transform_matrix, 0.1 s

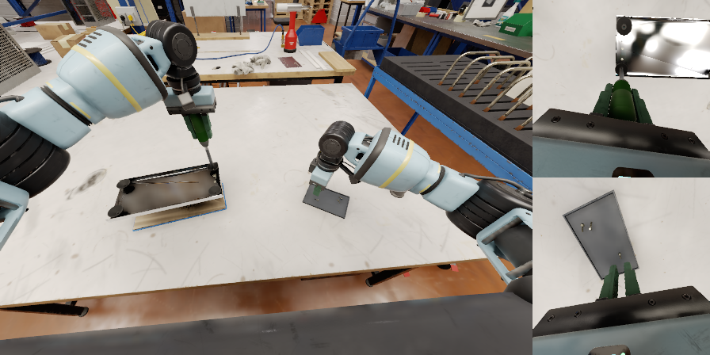R 537 -206 59, 0 0 -100, -78 62 0, 12. L 632 144 236, 0 -1 -100, 0 100 -1, 31. Base. Camera 195 -6 537, 65 -5 -76, -8 -100 0
right matrix: -0.621 -0.784 0.002 0.537 -0.784 0.621 0.000 -0.206 -0.001 -0.002 -1.000 0.059; gripper: 0.012
left matrix: -1.000 -0.002 -0.002 0.632 -0.002 1.000 -0.006 0.144 0.002 -0.006 -1.000 0.236; gripper: 0.031
base: 0.000 0.000 0.000

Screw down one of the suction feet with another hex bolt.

right matrix: -0.621 -0.784 0.002 0.537 -0.784 0.621 0.000 -0.206 -0.002 -0.002 -1.000 0.060
left matrix: -1.000 -0.004 -0.001 0.632 -0.004 1.000 -0.005 0.146 0.001 -0.005 -1.000 0.236; gripper: 0.001
